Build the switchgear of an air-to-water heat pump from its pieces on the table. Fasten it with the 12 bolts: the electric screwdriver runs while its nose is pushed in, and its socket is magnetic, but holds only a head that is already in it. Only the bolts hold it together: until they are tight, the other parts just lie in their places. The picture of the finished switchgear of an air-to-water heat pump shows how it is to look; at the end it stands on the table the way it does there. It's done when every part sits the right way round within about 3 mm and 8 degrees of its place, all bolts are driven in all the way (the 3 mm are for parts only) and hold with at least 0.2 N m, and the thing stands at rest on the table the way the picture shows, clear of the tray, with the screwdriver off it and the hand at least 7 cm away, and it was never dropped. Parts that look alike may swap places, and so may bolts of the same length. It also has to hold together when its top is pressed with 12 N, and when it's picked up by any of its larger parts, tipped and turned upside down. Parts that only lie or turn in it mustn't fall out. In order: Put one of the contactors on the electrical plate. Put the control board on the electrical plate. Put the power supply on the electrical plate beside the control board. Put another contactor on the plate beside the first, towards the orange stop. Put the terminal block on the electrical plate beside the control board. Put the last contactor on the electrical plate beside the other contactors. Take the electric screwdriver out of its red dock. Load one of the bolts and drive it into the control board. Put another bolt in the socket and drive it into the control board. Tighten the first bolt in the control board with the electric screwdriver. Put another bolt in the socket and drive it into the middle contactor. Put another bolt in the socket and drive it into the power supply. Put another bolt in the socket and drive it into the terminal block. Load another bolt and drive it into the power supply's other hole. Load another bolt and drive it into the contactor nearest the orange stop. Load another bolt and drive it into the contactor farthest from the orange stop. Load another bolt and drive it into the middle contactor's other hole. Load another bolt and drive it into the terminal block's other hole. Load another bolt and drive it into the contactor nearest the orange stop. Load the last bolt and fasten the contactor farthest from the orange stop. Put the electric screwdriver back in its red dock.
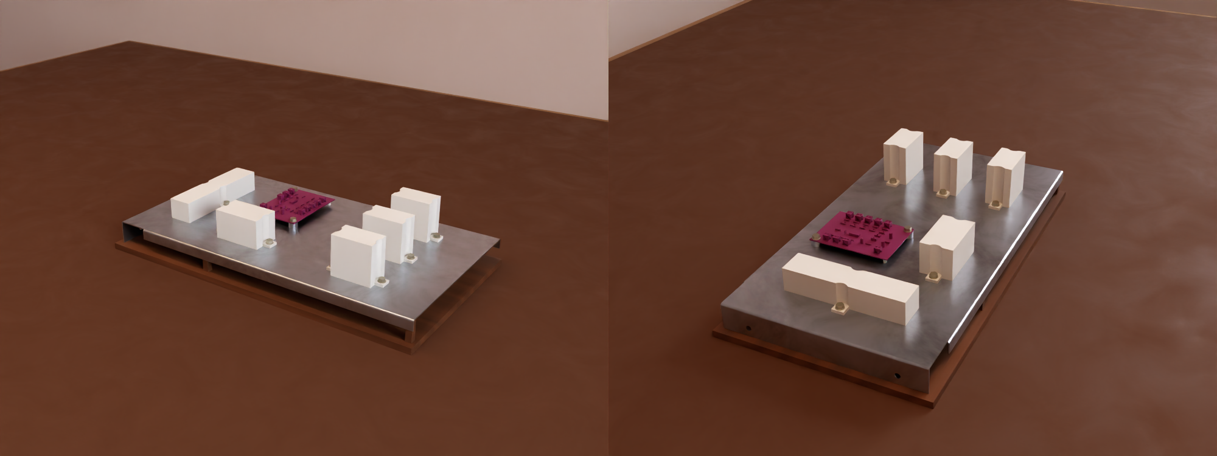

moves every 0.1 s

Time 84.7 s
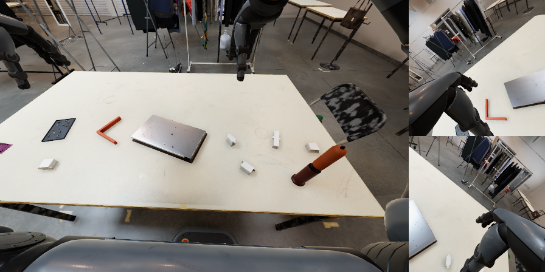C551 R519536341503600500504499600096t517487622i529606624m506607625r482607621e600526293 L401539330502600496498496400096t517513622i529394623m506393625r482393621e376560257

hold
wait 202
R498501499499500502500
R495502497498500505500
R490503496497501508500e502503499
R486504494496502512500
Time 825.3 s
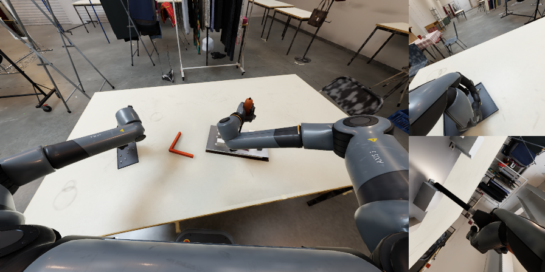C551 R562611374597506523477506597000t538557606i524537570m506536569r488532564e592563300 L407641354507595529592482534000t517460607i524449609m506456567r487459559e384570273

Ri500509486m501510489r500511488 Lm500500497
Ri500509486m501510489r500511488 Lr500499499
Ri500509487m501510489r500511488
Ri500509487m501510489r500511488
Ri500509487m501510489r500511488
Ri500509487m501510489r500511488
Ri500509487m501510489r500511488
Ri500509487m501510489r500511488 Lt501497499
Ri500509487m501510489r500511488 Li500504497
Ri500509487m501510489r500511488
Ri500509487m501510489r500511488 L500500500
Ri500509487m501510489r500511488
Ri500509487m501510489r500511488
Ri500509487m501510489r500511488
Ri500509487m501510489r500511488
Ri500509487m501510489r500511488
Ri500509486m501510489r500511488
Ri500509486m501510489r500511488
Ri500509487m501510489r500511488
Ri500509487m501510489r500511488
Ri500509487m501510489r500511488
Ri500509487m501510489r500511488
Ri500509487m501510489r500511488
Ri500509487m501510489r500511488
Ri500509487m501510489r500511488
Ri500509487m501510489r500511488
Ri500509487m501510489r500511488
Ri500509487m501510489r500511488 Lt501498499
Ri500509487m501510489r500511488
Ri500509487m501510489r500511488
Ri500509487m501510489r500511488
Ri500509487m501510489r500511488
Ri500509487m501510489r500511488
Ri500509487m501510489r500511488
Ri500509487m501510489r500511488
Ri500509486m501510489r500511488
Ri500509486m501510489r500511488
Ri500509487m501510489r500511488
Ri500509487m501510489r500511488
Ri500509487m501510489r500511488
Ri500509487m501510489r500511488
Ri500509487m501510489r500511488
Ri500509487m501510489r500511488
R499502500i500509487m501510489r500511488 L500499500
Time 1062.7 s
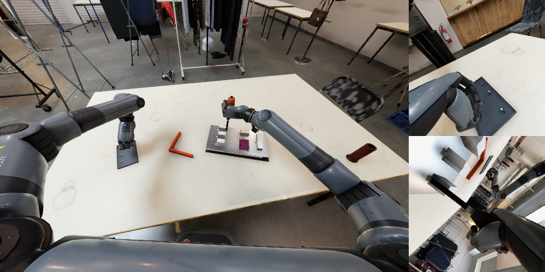C551 R530610389476501597403503476000t538558605i524537570m506536569r487533563e604594272 L403641353474596503476491597000t517461607i524450609m506456565r487458558e398563293

Ri499509487m502509489r501511491 L500500500
Ri499509487m502509489r501511491
Ri499509487m502509489r501511491
Ri499509487m502509489r501511491
Ri499509487m502509489r501511491
Ri499509487m502509489r501511491
Ri499509487m502509489r501511491
Ri499509487m502509489r501511491
Ri499509487m502509489r501511491
Ri499509487m502509489r501511491
Ri499509487m502509489r501511491
Ri499509487m502509489r501511491
Ri499509487m502509489r501511491
Ri499509487m502509489r501511491
Ri499509487m502509489r501511491
Ri499509487m502509489r501511491
Ri499509487m502509488r501511491
Ri499509487m502509488r501511491
Ri499509487m502509489r501511491
Ri499509487m502509489r501511491
Ri499509487m502509489r501511491
Ri499509487m502509489r501511491
Ri499509487m502509489r501511491
Ri499509487m502509489r501511491
Ri499509487m502509489r501511491
Ri499509487m502509489r501511491
Ri499509487m502509489r501511491
Ri499509487m502509489r501511491
R500500500i499509487m502509489r501511491 L500499499t502497499
R500501501i499509487m502509489r501511491 L500495500
R500503501i499509487m502509489r501511491 L499488500
R499504501i499509487m502509489r501511491 L499477500
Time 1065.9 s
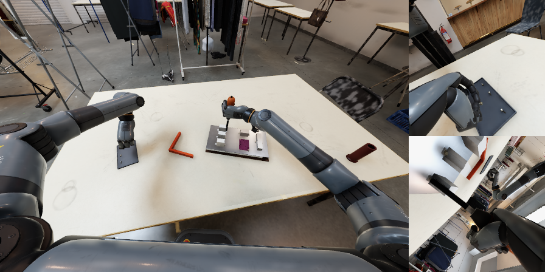C551 R530610390476501597403503476000t538558605i524537569m506536569r487533563e603594272 L403638353474596503476491597000t517461607i524450609m506455565r487458558e398563293

R499505501i499509487m502509489r501511491 L502471500501498500500e493479497
R499505501i499509487m502509489r501511491 L517475501503493497500
Ri499509487m502509489r501511491 L533485501506487495500e494486496
R500505501i499509487m502509489r501511491e499503500 L544499501508483493500
Ri499509487m502509489r501511491 L549508502508481492500
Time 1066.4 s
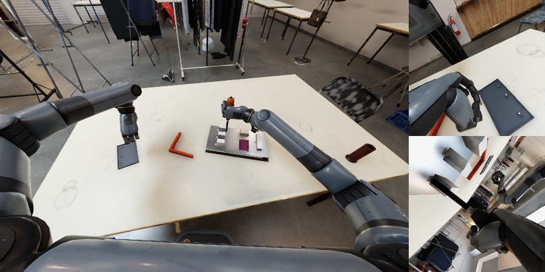C551 R529611390476502597403503476000t538558605i524537569m506536569r487533563e603594273 L415629354479597507460484590000t517461607i524450609m506455565r487458558e394556292

R499504500i499509487m502509489r501511491 L550511501507479491500
Ri499509487m502509489r501511491 L549509500506478490500
Ri499509487m502509489r501511491 L551507499505478489500
R499504499i499509487m502509489r501511490 L553505499504477488500
R499505500i499509487m502509489r501511490 L554502500502476488500
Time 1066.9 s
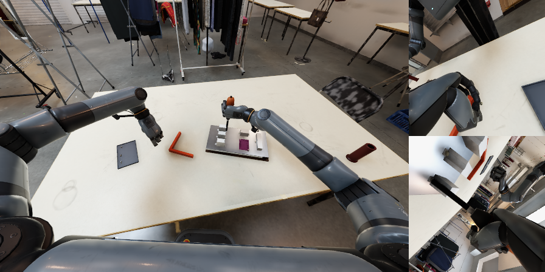C551 R529611390476503597403503476000t538558605i524537569m506536569r487533563e603593274 L441632353492599512425486565000t517461607i524450609m506455565r487458558e392559288

Ri499509487m502509489r501511490 L554499500500476487500e498505496
Ri499509487m502509489r501511491 L553496500498475485500
Ri499509487m502509489r501511491 L551495500497474485500
Ri499509487m502509489r501511491 L549492499495474484500
R499504500i499509487m502509489r501511490 L546489499493474484500e496505494
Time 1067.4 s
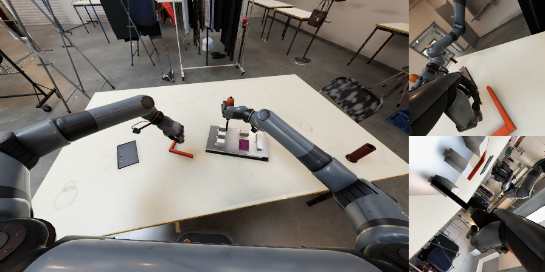C551 R529612391476503597403503476000t538558605i524537569m506536569r487533563e603594274 L469631352512599508403510524000t518461607i524450609m506455565r487458558e391563286

Ri499509487m502509489r501511490 L544488499492474483500
Ri499509487m502509489r501511490 L542488500491475483500
R499504500i499509487m502509489r501511491 L539488501490476482500
Ri499509487m502509489r501511491 L535487503490476482500e500502499
R500505500i499509487m502509489r501511490 L531487504489477481500
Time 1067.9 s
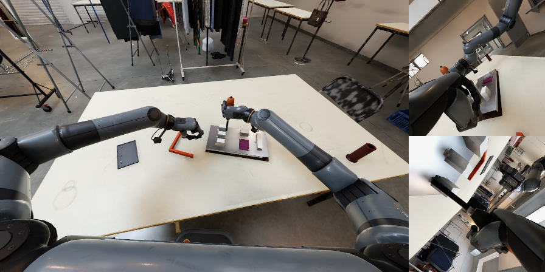C551 R530612391476503597403503476000t538558605i524537569m506536569r487533563e603593274 L491624350539592503411539476000t518461607i524450609m506455565r487458558e391565285

Ri499509487m502509489r501511490 L528485504488477481500
R499504500i499509487m502509489r501511490 L525486504487478481500
Ri499509487m502509489r501511491 L522486504487479480500e510465519
Ri499509487m502509489r501511491 L517488504486479480500
Ri499509487m502509489r501511491 L512489504486479481500
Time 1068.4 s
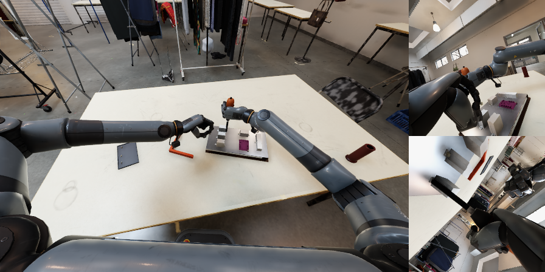C551 R529613390476503597403503476000t538558605i524537569m506536569r487533563e602594273 L506617350568573504447554435000t518461607i524450609m506455565r487458558e394554292

Ri499509487m502509489r501511490 L509492503486480481500
Ri499509487m502509489r501511490 L506492504486481480500
R499504500i499509487m502509489r501511490 L503493505486482480500
Ri499509487m502509489r501511491 L502494504486482480500
Ri499509487m502509489r501511491 L499497504486482480500
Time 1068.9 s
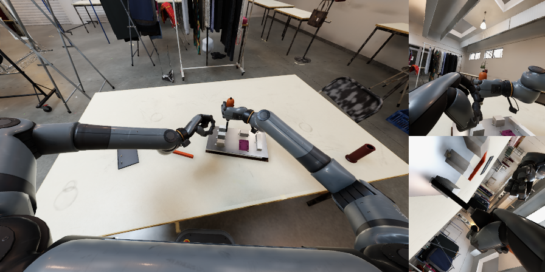C551 R529613390476503597403503476000t538558605i524537569m506536569r487533563e602594273 L511612351587546516494543410000t518461607i524450609m506455565r487458558e396559293

R499504500i499509487m502509489r501511491 L495499504487482479500i500504498
Ri499509486m502509489r501511490 L493501503487481479500e500530493
Ri499509487m502509489r501511490 L491504501487481479500
Rt499503499i499509487m502509489r501511490 L488507501487482478500t501496499
Ri499509487m502509489r501511490 L486507501488482478500
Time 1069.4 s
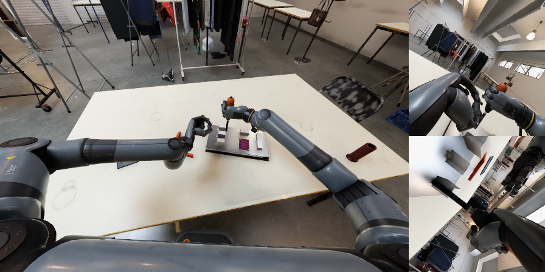C551 R529611390476503597403503476000t538558605i524537570m506537569r487533563e603594273 L509609353590517540538513408000t518461607i524451609m506455565r487458558e397572289

Ri499509487m502509489r501511490 L484511500488482478500i500504497
Ri499509487m502509489r501511490 L483513498488481478500
Ri499509487m502509489r501511490 L480516496489480479500
Ri499509487m502509489r501511490 L479519493490480479500
Ri499509487m502509488r501511491 L477522492490480479500
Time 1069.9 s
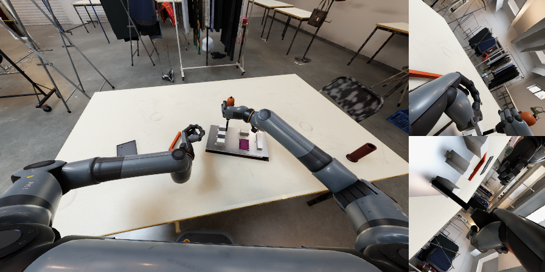C551 R529611390476503597403503476000t538558605i524537570m506537569r487533563e603594273 L499615352573494568565474429000t518461607i524450609m506455565r487458558e399588282

Ri499509487m502509488r501511491 L476523491490480479500
Ri499509487m502509488r501511491 L478522490491482481500
Ri499509487m502509489r501511490 L482519491492484483500e506516486
Ri499509487m502509489r501511490 L487514494494488488500
R498505501i499509487m502509489r501511490 L492509496496492493500
